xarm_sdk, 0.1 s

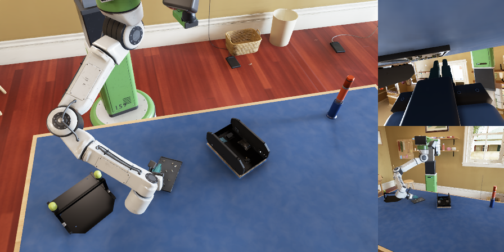R 615 -36 794, -70 55 -47, -62 -79 0, 9. Base. Camera 1274 -228 1819, -59 30 -75, 45 89 0
arm.set_servo_cartesian([614.7, -36.1, 794.4, -179.5, 62.2, -37.6])
arm.set_gripper_position(84)
base.move(0.0, 0.0, 0.0)

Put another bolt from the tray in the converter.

arm.set_servo_cartesian([624.6, -22.8, 794.0, -180.6, 62.2, -39.0])
arm.set_gripper_position(87)
